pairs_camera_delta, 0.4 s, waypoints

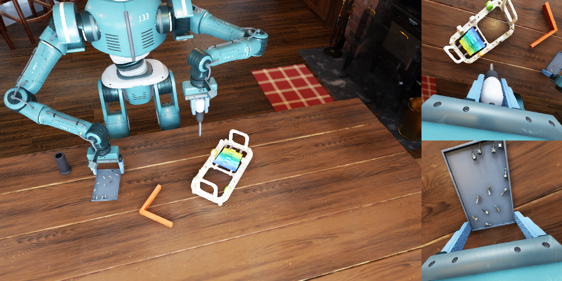R -410 121 1339, -2 70 72, -100 4 -8, 96. L -40 -111 1206, -2 69 73, -96 17 -20, 34. Base. Camera 1074, 2 -69 -72

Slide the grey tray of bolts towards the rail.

R: position x=+1 y=-3 z=+3 rotation rx=+0.6 ry=-0.6 rz=-0.6 grip=-40 | L: position x=+0 y=-1 z=+0 grip=-34 | base forward=+0 left=+0 turn_left=+0.0
